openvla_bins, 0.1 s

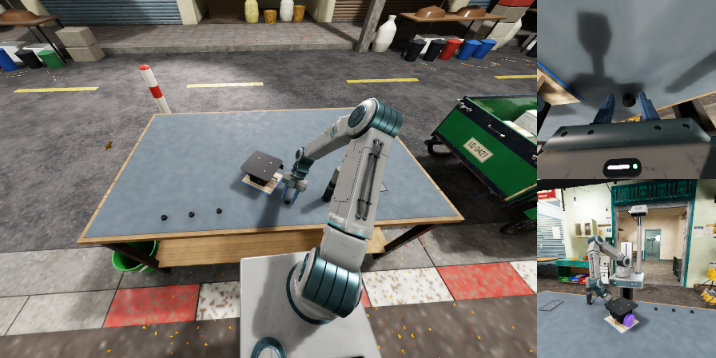R 93 97 864, -30 88 38, 83 44 -35, 42. Base. Camera 756, 0 -62 -78

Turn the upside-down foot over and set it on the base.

128 129 128 128 126 126 91 128 128 128
